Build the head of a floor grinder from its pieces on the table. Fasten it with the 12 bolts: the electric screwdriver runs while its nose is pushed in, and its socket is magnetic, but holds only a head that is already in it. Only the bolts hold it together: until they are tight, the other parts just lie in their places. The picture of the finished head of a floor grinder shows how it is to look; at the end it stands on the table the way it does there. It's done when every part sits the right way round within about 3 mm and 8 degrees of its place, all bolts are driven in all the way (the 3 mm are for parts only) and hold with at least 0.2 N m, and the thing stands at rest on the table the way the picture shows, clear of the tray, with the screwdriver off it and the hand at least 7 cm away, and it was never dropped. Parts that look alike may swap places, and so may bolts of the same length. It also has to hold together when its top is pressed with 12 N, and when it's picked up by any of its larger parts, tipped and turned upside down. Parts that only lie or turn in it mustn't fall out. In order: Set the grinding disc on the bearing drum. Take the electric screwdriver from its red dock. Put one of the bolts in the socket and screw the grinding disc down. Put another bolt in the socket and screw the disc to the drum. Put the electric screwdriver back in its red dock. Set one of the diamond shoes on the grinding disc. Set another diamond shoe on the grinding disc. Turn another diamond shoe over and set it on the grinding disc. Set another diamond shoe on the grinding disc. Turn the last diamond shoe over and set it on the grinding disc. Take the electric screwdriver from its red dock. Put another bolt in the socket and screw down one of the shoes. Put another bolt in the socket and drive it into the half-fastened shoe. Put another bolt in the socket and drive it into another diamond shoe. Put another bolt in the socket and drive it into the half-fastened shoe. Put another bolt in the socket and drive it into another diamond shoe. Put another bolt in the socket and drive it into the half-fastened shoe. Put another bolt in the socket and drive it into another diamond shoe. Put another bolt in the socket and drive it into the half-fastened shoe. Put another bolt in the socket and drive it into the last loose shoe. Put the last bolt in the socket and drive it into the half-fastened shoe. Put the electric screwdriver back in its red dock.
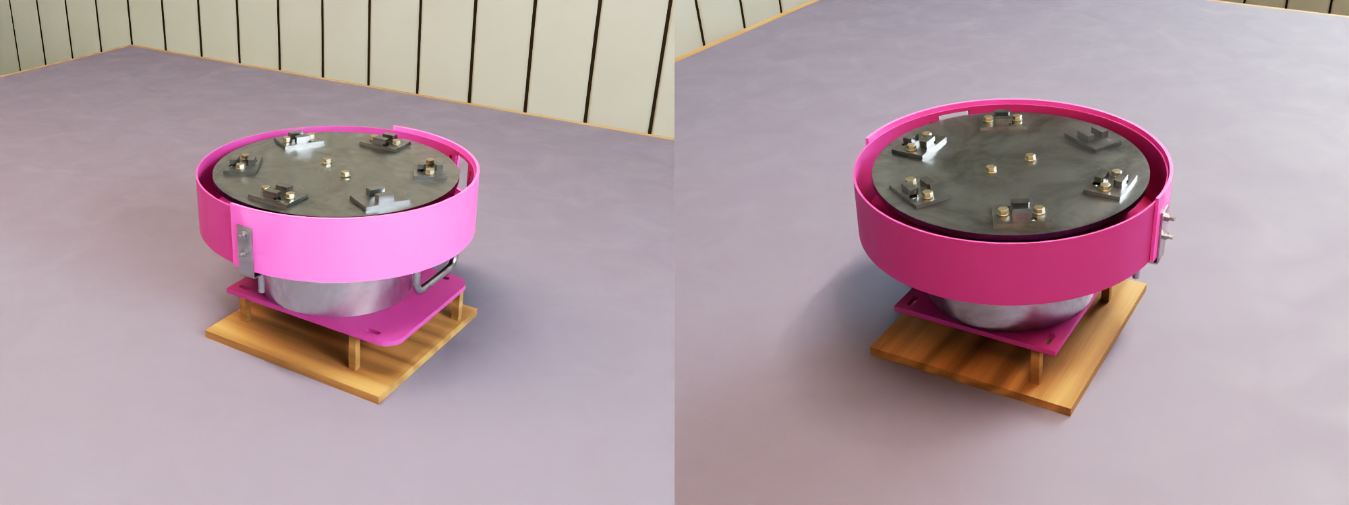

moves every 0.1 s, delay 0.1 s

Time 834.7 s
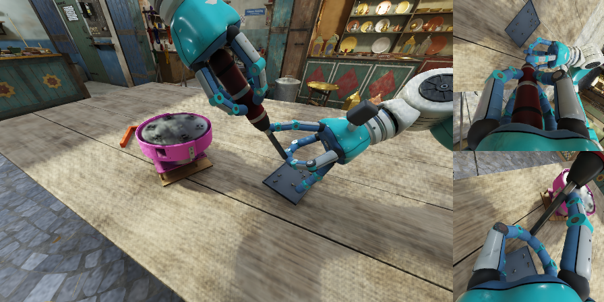C537 R531548306416554501512518598000t500495610i575500622m500506610r424500622e608531242 L510518307560580495556463574023t500518622i520500623m500482622r484500623e412447302 E507537

Lt502478486m509533476
Lt502478486m509533476
Lt502478486m509533476
Lt502478486m509533476
Lt502478486m509533476
Lt502478486m509533476
Lt502478487m509533476
Lt502478487m509533476
Lt502478487m509533476
Lt502478487m509533476
Lt502478487m509533476
Rm500489491 Lt502478487m509533476
L499497499t502478487m509533476
L499497499498498500500t502478487m509533476
L500497499492490500500t502478487m509533476
